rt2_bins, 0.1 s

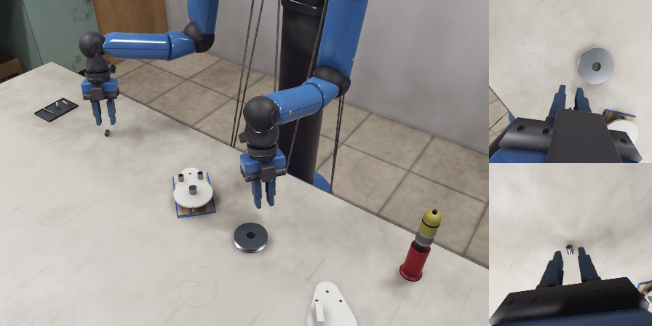R 458 -337 48, 15 14 -98, -65 76 1, 30. L 461 243 62, 12 16 -98, 80 -61 0, 21. Base. Camera 1096 659 818, -61 -46 -65, -60 80 0

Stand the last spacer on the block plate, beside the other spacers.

0 128 127 124 128 128 128 172 128 128 128 128 128 128 199 128 128 128
